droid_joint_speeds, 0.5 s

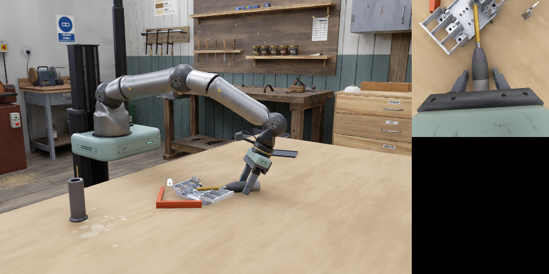R joints -5 72 6 46 -22 83 -33, 679 21 17, -29 -31 -90, -74 67 1, 56. Torso joints 485. Base. Camera 1279 -928 430, -61 76 -22, 78 62 0

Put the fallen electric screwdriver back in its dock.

[0.00, 0.00, 0.00, -0.01, 0.00, 0.01, 0.00, 1.00, 0.000, 0.000, 0.000, 0.000]
